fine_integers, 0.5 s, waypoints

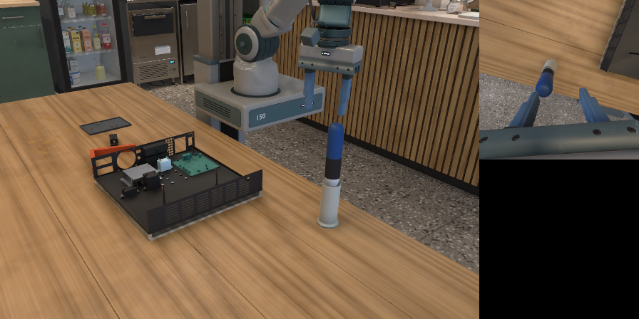R 584 -241 1027, 1 -3 -100, -93 -36 0, 60. Base. Camera 1146 -868 1304, -72 54 -43, 59 80 0
58359,-24111,102709,25749,-17674,317,6008,0,0,0

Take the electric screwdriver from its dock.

61331,-22992,102956,26874,-16317,87,6508,-1,0,3
